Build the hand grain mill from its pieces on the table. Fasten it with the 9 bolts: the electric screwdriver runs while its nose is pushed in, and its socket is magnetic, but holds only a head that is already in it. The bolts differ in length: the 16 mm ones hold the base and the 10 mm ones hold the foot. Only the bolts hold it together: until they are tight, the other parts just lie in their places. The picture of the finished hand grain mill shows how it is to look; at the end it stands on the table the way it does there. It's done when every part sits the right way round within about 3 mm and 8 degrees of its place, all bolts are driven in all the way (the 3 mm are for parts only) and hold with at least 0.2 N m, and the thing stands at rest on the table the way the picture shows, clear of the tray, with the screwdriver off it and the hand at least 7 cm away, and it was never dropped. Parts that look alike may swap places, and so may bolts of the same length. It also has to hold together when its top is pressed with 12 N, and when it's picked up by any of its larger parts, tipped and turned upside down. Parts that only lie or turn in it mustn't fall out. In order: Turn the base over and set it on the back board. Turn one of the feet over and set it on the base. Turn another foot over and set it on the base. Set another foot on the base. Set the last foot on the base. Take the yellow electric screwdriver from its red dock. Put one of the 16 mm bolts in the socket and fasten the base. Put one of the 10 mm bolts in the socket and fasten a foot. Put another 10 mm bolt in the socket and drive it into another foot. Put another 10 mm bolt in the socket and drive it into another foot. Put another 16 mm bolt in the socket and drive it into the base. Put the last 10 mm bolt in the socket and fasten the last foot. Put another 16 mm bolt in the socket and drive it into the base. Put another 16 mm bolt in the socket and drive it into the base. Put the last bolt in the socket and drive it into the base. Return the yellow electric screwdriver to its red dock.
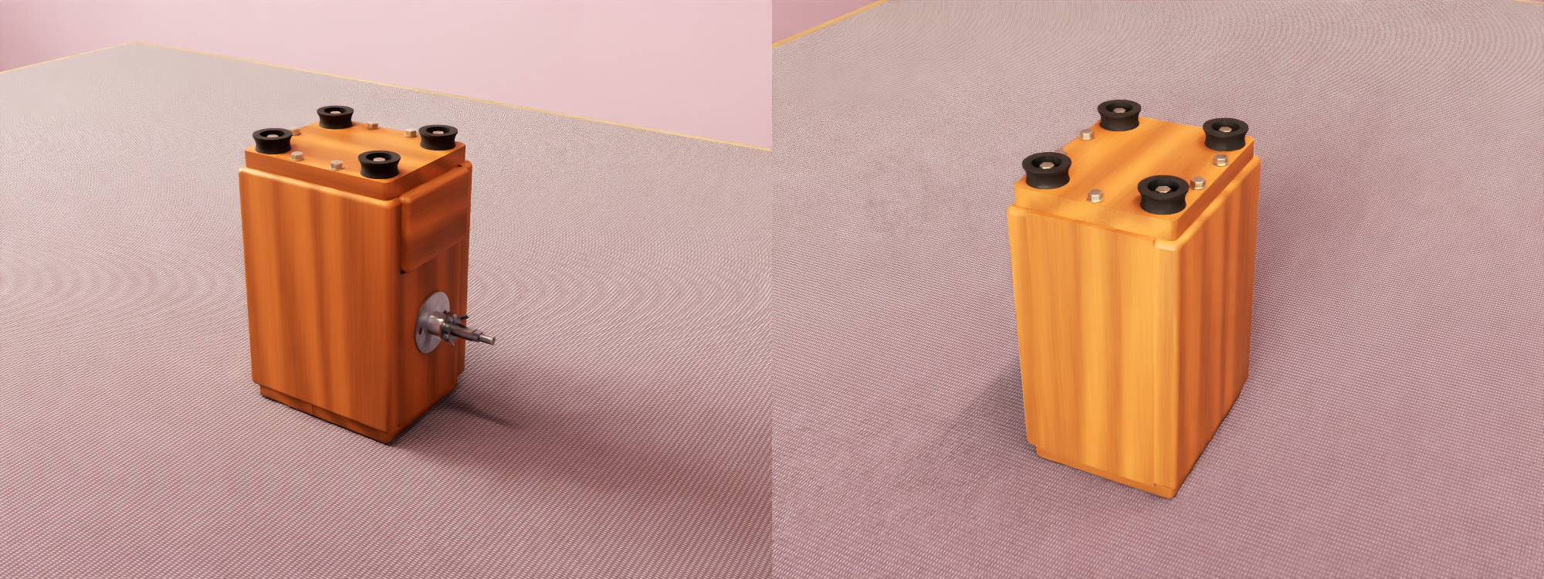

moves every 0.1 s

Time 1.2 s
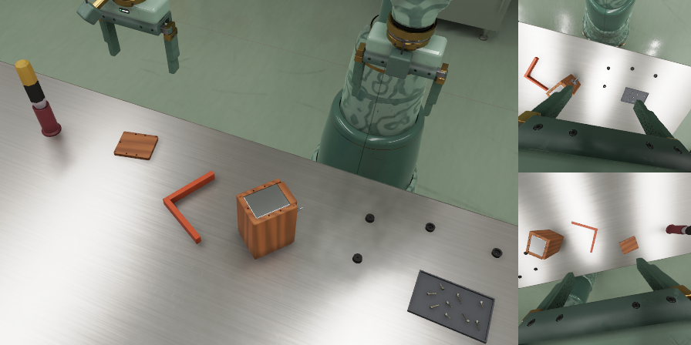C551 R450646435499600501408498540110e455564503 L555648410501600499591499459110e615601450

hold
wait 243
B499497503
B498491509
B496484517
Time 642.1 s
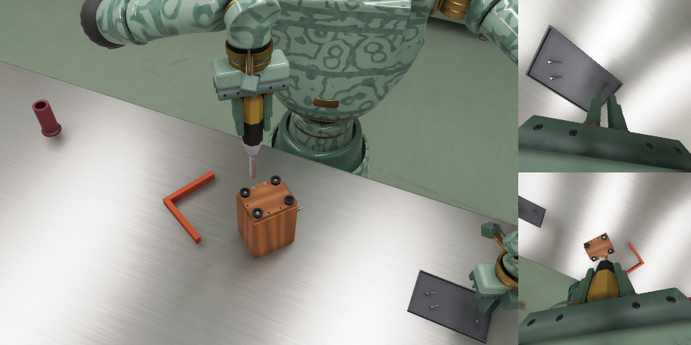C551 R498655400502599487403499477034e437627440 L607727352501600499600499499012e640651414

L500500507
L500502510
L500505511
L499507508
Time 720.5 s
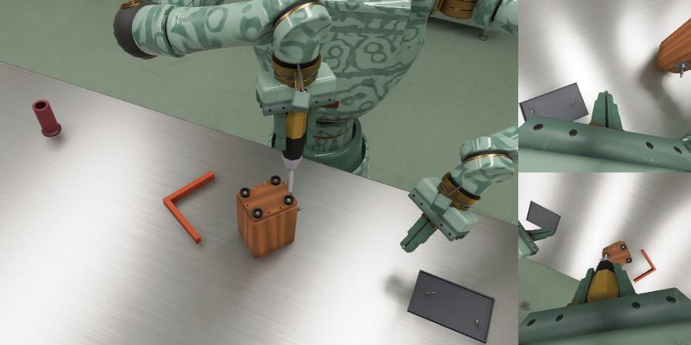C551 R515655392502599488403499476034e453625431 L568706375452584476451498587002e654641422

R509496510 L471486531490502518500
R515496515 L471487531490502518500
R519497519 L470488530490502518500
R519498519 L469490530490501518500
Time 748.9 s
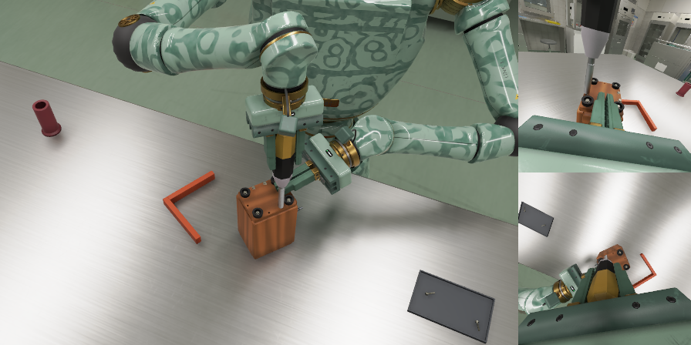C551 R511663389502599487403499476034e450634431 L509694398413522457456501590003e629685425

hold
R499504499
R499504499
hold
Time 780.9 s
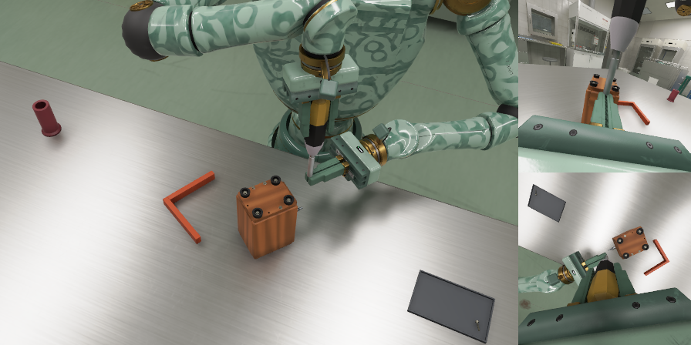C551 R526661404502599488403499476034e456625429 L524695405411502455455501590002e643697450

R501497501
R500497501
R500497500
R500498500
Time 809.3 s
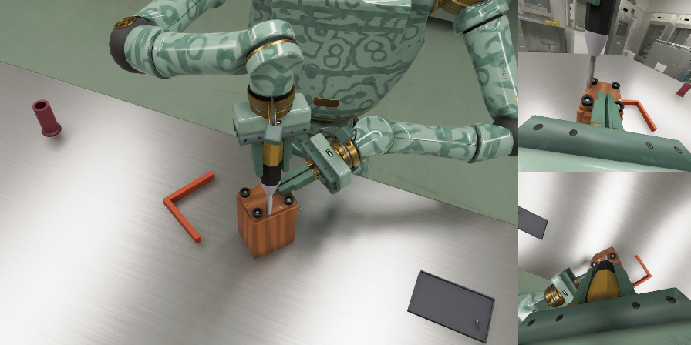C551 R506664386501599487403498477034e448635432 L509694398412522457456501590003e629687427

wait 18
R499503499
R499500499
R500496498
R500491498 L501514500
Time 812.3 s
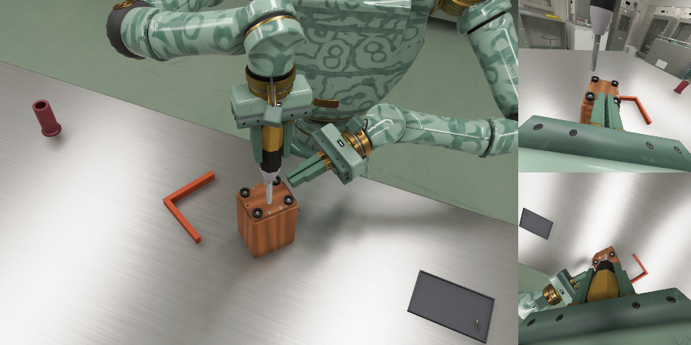C551 R506654385501599488403499477034e449627432 L517690401414527457455500590003e636682426

L535489514509497502500
L534492509516495503500
L532496502523493504500
R500499501 L530499495528490504500e524484509
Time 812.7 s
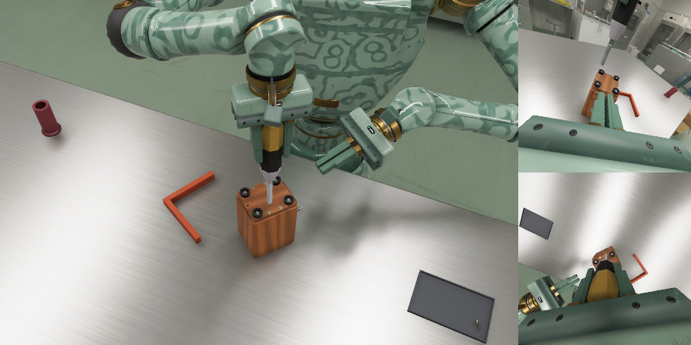C551 R506654385502599488403499477034e449627432 L531687405416533458450480584003e649675430

L528502489531488505500
L526505486532487505500
L526506483532485505500
L526507481532484504500
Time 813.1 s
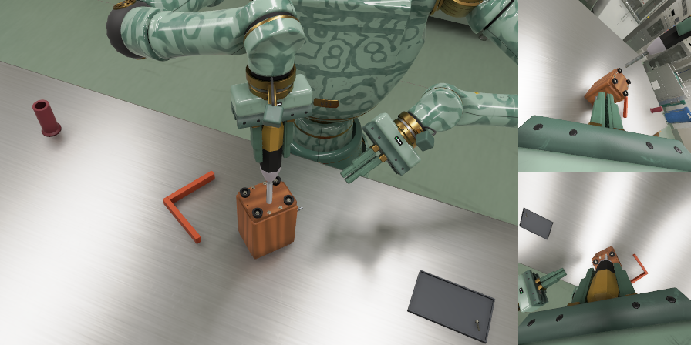C551 R506654385501599488403499477034e449627432 L542689399421546461439444556003e657668433

L524508481531483503500
L524508481530482503500
L524509481529481503500
L524509481529480503500
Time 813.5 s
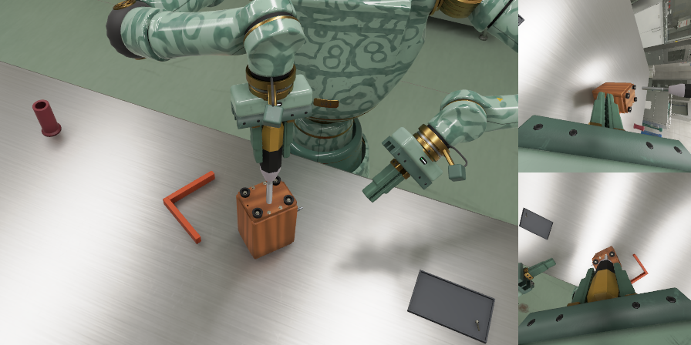C551 R506655385501599488403499477034e449627432 L552692391428559464434426510003e660662433

L523509481528478502511
L522510481527478502500
L522510481526477501500
L523511480526476501500
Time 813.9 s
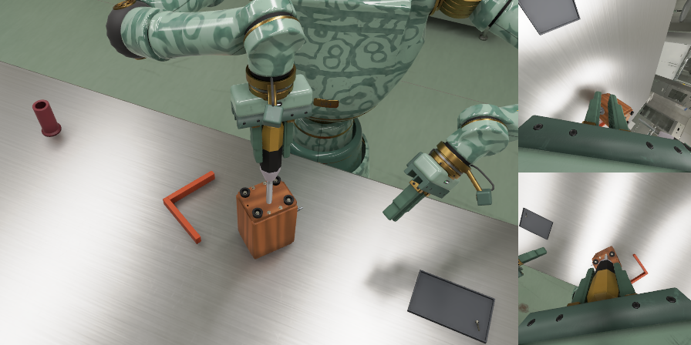C551 R506655385501599488403499477034e449627432 L561696383437571469441430459014e660659432

L522510480524475500500
L522510480524474500500
L522510479523473500500
L522511479522472499500
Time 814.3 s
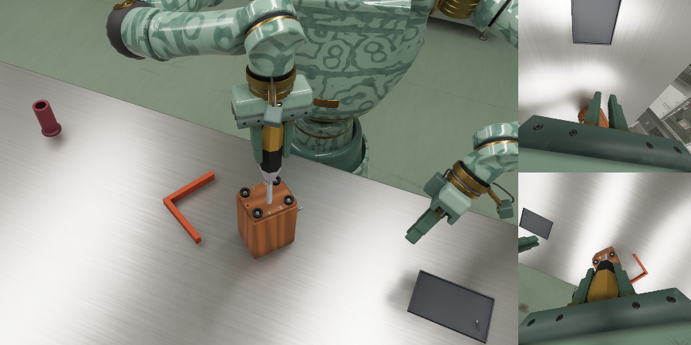C551 R506655385501599488403499477034e449627432 L570700374447581474465451420014e658657429

L522512480521471498500
L521511480519471498500
L522511480519470498500
L522511480518470497500
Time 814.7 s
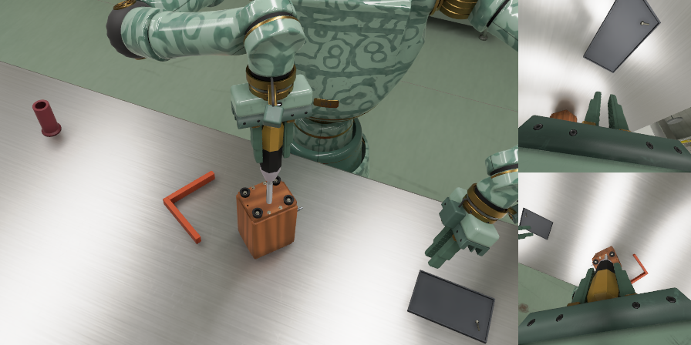C551 R506655385501599488403499477034e449627432 L579705365459589479503478402014e654655425

L521511480516469497500
L521513481516468496500
L521514481515468495500
L520514481513468495500
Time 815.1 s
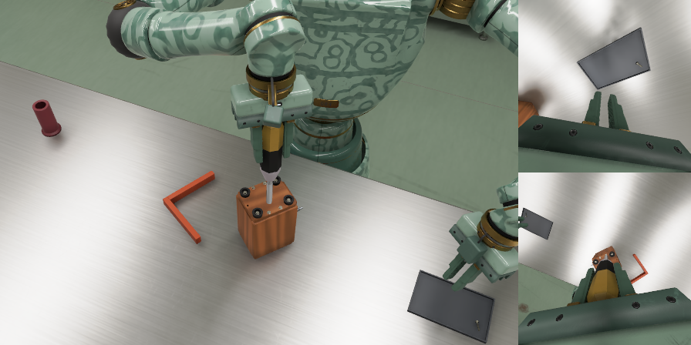C551 R506655385501599488403499477034e449627432 L587711356472595486545500411014e648654420

L520514481512467494500
L520515482511467493500
L519517483510467493500
L518519484508467493500
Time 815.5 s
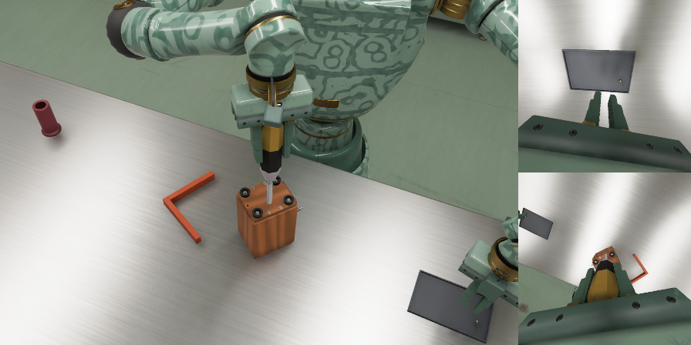C551 R506655385501599488403499477034e449627432 L595717348487599492582507443014e639654414

L515519486507469492500
L512518489505472493500
L508514493503478494500
L506511497502485496500
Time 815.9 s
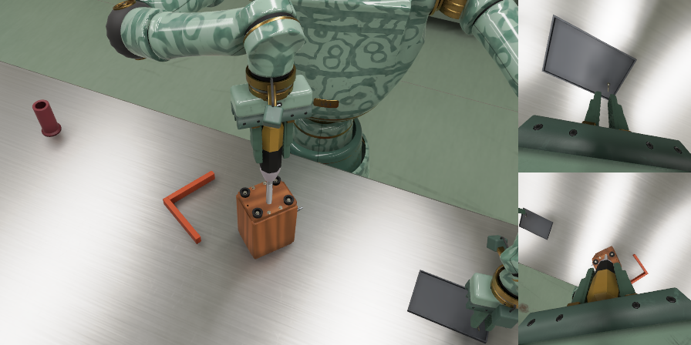C551 R506655385501599488403499477034e449627432 L600725343498600498598501480014e629655410

L503506498501492497500
hold
L500500500
L500499501500500500500
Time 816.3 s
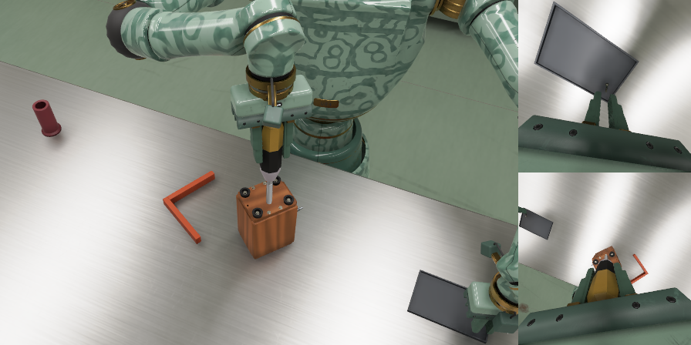C551 R506655385501599488403499477034e449627432 L601727342501600499599499487014e626656409

hold
hold
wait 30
L500499503
L501500506500501500500e508496501
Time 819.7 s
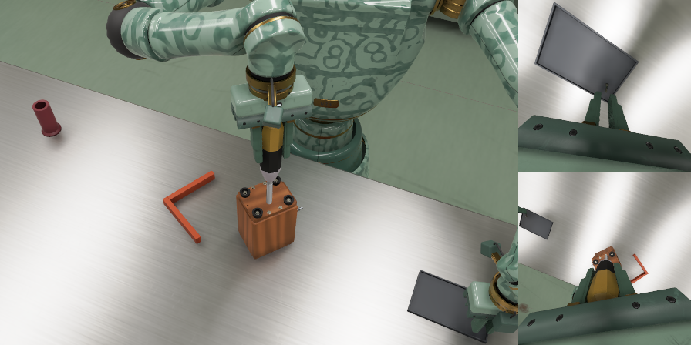C551 R506655385501599488403499477034e449627432 L601727343501600499599499487014e626656409

L502500510500502500500
L502500513500503500500
L501503513500503500500
L501506511500503500500
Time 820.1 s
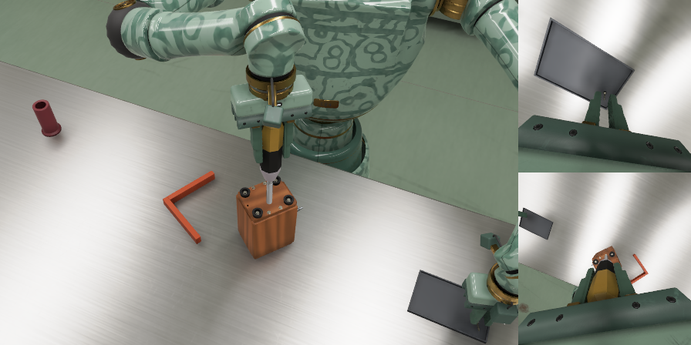C551 R506655385501599488403499477034e449627432 L602727347501600499599499483014e632655411

L501507507
L501507503
L501506501
L500505501
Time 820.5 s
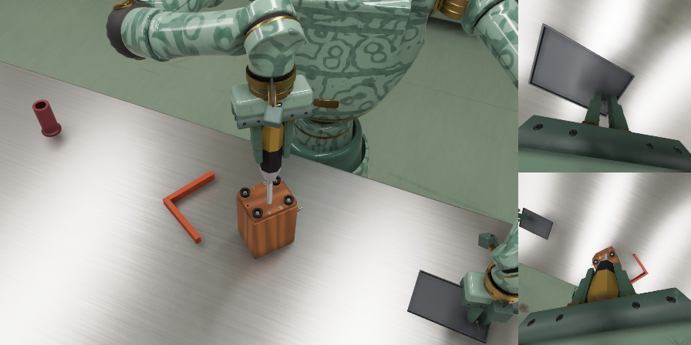C551 R506655385501599488403499477034e449627432 L602731348501600499598499482014e633656412

L499503501
hold
L500500501
L500500501500500500495
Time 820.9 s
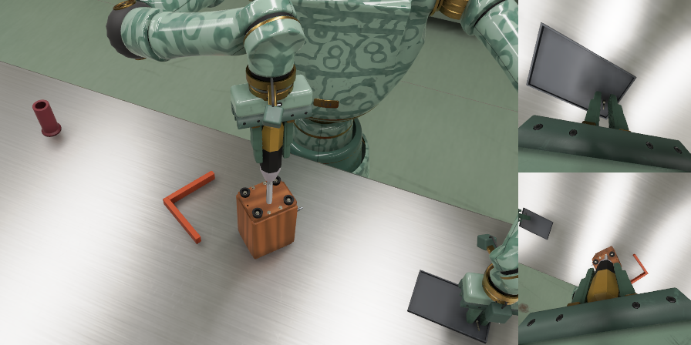C551 R506655385501599488403499477034e449627432 L602732348501600499598499482014e633657412

hold
L501500500500500500497
hold
L501500501500500500497
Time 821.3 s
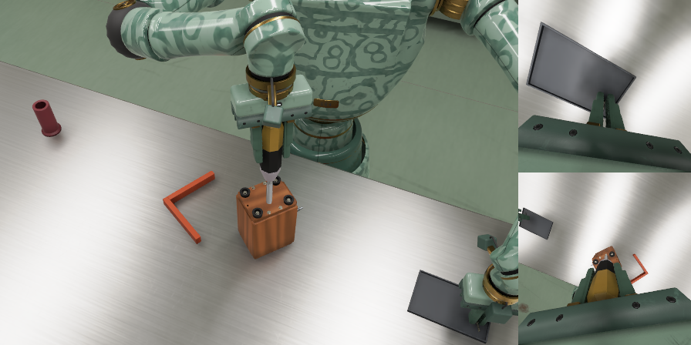C551 R506655385501599488403499477034e449627432 L602732348501600499598499482006e633657412

L500500501
hold
L500500501500500500504
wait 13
L500500500500500500490
L499498501
L498496502
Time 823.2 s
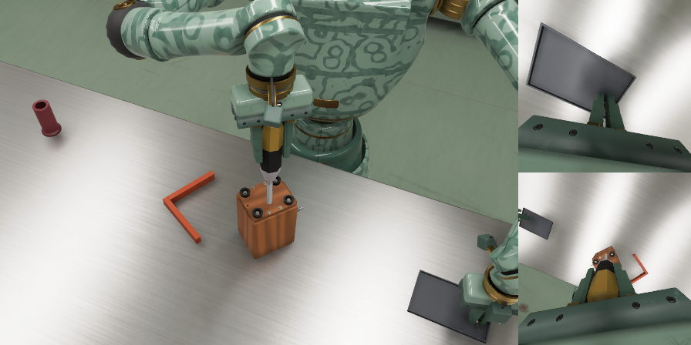C551 R506655385501599488403499477034e449627432 L602731349501600499598499482006e633657412

L497496503
L496498503
L497501503
L498503502
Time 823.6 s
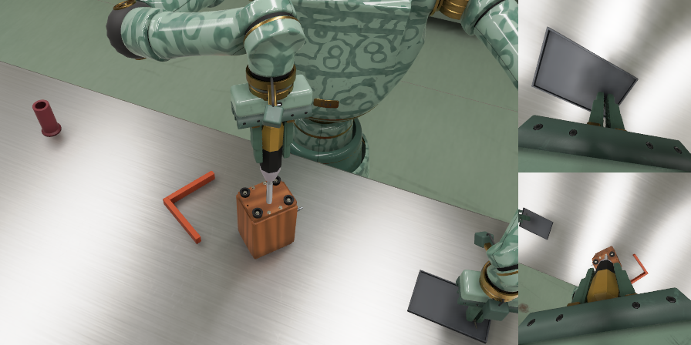C551 R506655385501599488403499477034e449627432 L601731349501600499598499482006e633657412

hold
L499500501500500500514
L499499501500500500505
hold
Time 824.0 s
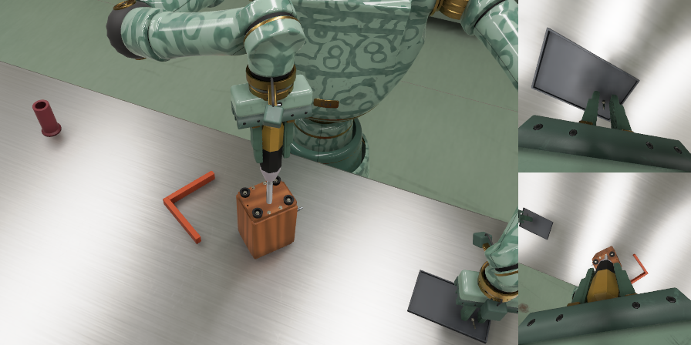C551 R506655385501599488403499477034e449627432 L600732350501600499598499482018e633657412

hold
hold
L501497500
L501495500
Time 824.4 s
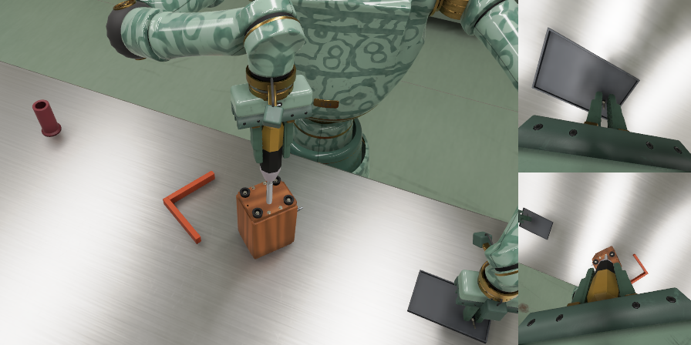C551 R506655385501599488403499477034e449627432 L600731350501600499598499482011e633657412

L500492497500498500500
L499490494500495500500
L499491489500493500500
L500493487500492500500
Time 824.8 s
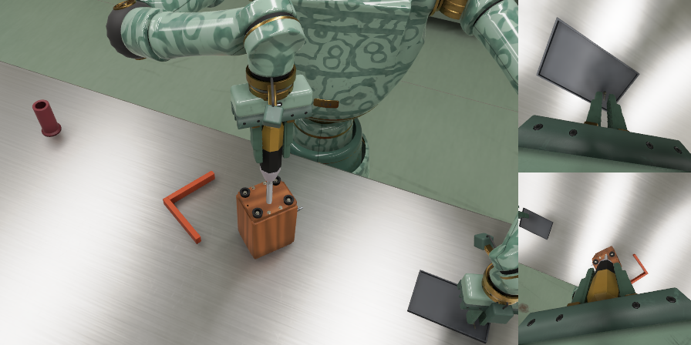C551 R506655385501599488403499477034e449627432 L600728346501600499599499489011e631656411

L499494489499493500500
L499496493499495500500
hold
L501499500500499500500
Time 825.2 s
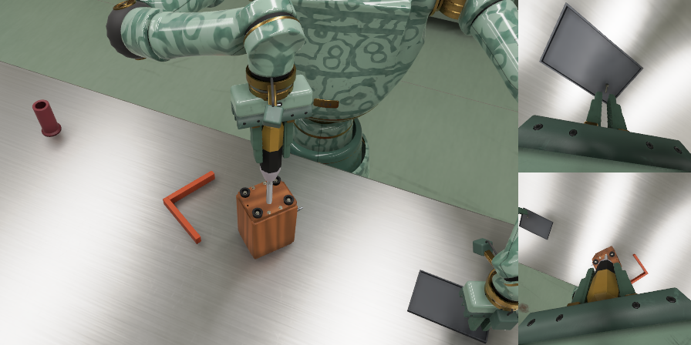C551 R506655385501599488403499477034e449627432 L600727343501600499600499495011e627655409

hold
hold
L500499501
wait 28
L500499501500500500504
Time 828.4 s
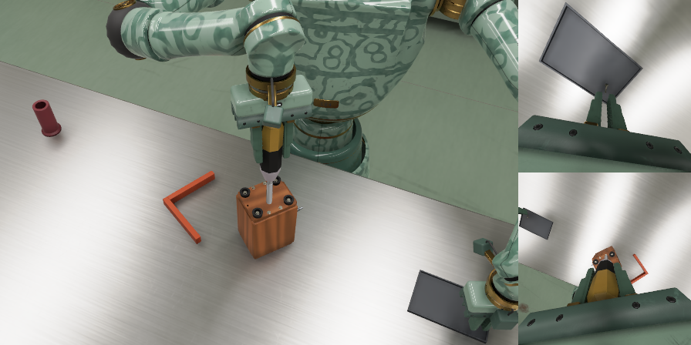C551 R506655385501599488403499477034e449627432 L600727344501600499600499495014e627655409

hold
L500499501500500500497
L500500502500499500500
L500502503500497500500
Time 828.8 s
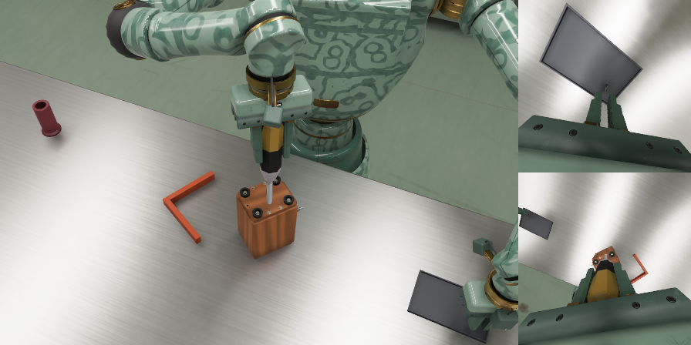C551 R506655385501599488403499477034e449627432 L600727344501600499600499497012e628655409

L500505504500496500500
L500507504500495500500
L500507503
L500506501500498500500
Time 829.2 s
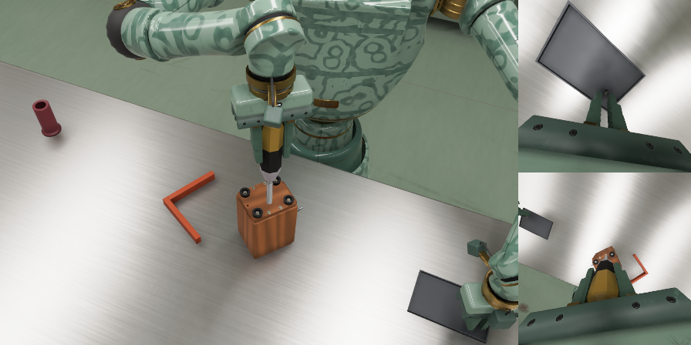C551 R506655385501599488403499477034e449627432 L600730345501600499600499502012e628656410

L500505500
L500504501
L500503501
hold
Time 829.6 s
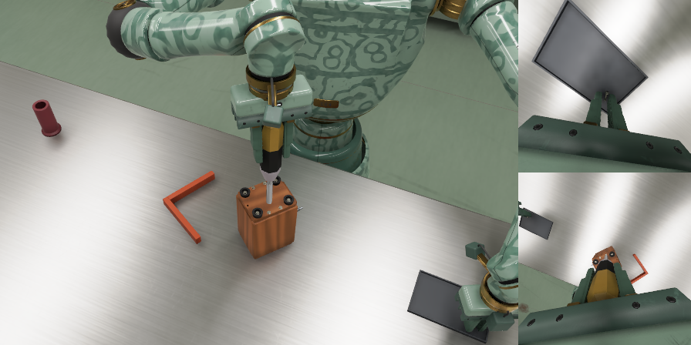C551 R506655385501599488403499477034e449627432 L600732345501600499600499503012e627657410

hold
L500501500499500500496
hold
L501501501500500500497
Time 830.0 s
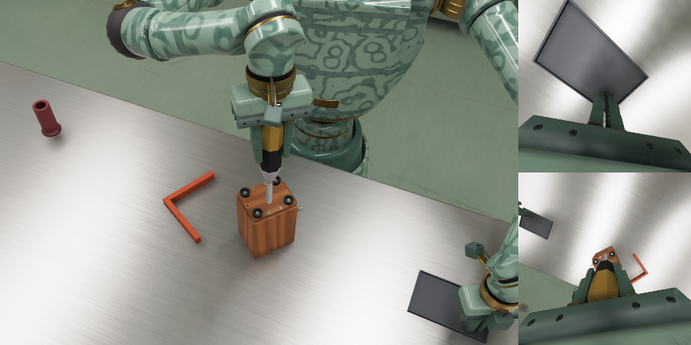C551 R506655385501599488403499477034e449627432 L600732345501600498600499503002e628657410

hold
hold
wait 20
L501500501
L501499501
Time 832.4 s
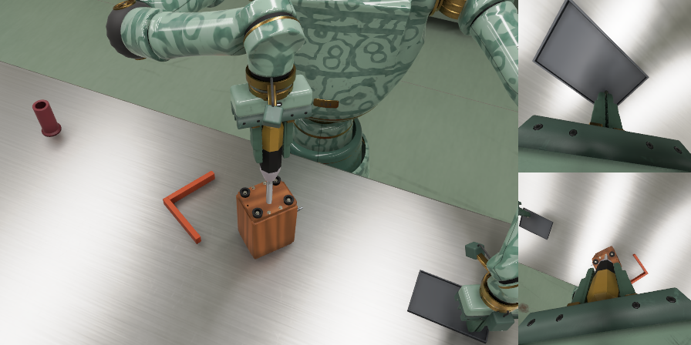C551 R506655385501599488403499477034e449627432 L600732345501600499600499503002e627657410

L501496500500499500500
L502490498499497502500
L502484497498494505500
L500479499497489508500
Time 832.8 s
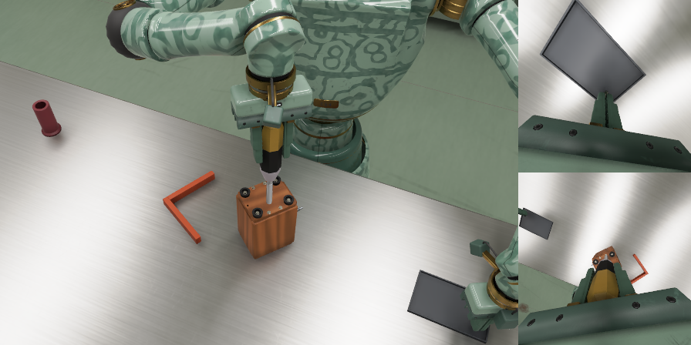C551 R506655385502599488403499477034e449627432 L601727344496600497600504509002e630656410

L496477503497486510500
L490478510496483512500
L484481517497482514500
L479484523498481515500e531493518
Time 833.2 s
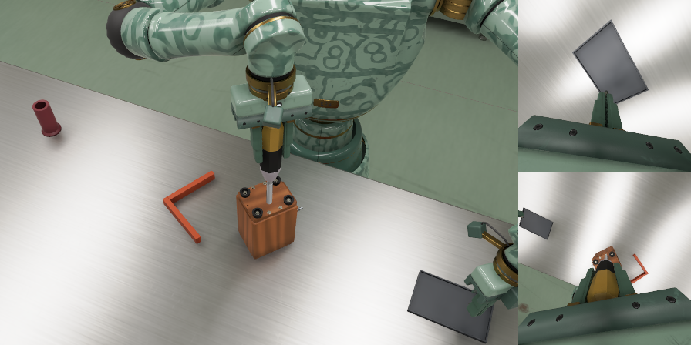C551 R506655385502599488403499477034e449627432 L596719348481598489592522532002e642653415

L475487526499481515500
L473490527499482516500
L472492527500482517500
L473492526501483517500
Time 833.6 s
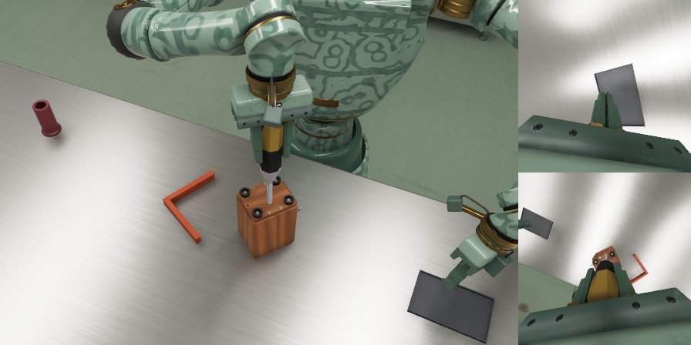C551 R506655385502599488403499477034e449627432 L585714359464591480573541554002e652652423

L472493527502483517500
L471492527503483517500
R501498502 L471492527503484518500
R504498505 L472492526503485518500
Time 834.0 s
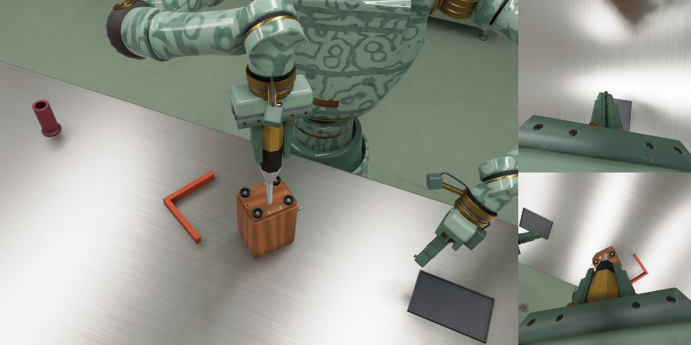C551 R506655385502599488403499477034e449627432 L575712368450583474550552569002e658653428

R508497509e503501498 L472492526504485519500
R514496514 L472492526505485519500
R518496517 L471493526506486519500
R522495520 L471491525507487520500
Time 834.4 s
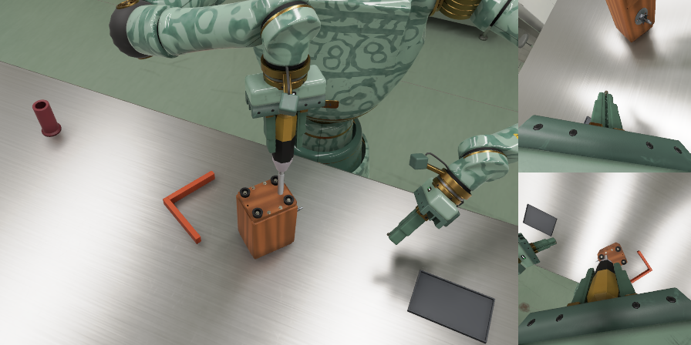C551 R512654391501599488403498477034e451626431 L562709380434568467516555582002e661658433

R523496522 L471491525507488520500
R521497520 L474491523506490518500
R519499517 L476492520506492516500e496531514
R517499515 L476492518506492515500e489550524
